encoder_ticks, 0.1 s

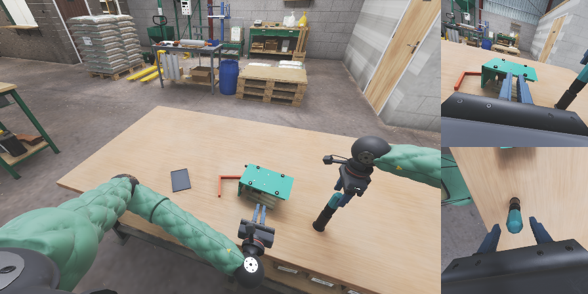R joints 86 57 -98 120 -98 81 -26, 656 -253 224, 0 1 -100, 100 -1 0, 62. L joints 49 32 -104 130 -48 -102 -87, 551 5 172, 100 -2 -2, -2 -100 0, 11. Torso joints 760. Base. Camera 144 24 770, 74 25 -63, 31 -95 0
3025,2699,932,3413,930,2964,1752,62,2608,2414,865,3522,1501,886,1060,11,760,0,0,2048

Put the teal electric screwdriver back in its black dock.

3043,2704,949,3420,956,2989,1750,62,2608,2413,865,3522,1501,886,1060,11,759,0,0,2048
